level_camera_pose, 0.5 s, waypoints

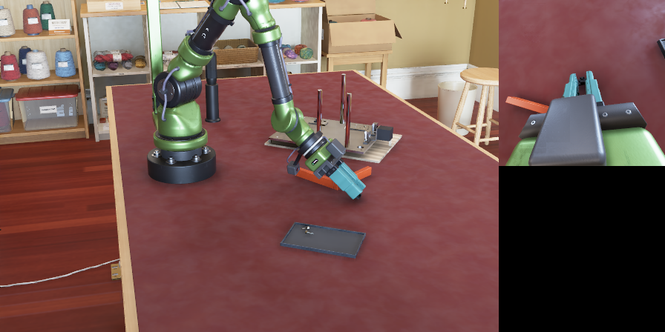R 230 593 1340, 69 65 -31, -41 0 -91, 18. Camera 617, 0 37 93, 100 1 0
R557648585569565469459500409018

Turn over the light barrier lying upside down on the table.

R557650585569565469459500409033
